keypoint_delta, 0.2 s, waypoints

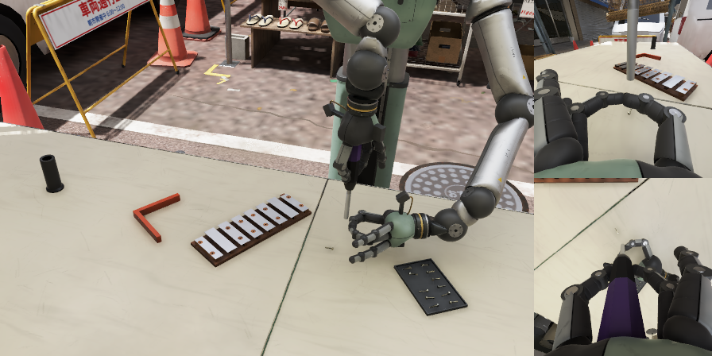R 188 583 899, -1 100 2, 71 0 70, 22, tips 0 -21 144, 23 77 145, 0 18 145, -23 78 145. L 192 732 890, -100 4 -1, -1 9 100, 0, tips 0 8 128, 23 -92 138, 0 -5 130, -23 -86 141. Base. Camera 808, 0 56 83, 100 -1 0

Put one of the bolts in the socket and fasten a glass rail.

R471501518510499509489500488t500524489i500500500m500465480r500500500 L493485502505536506502521498t500504501i500491493m500494500r500484488
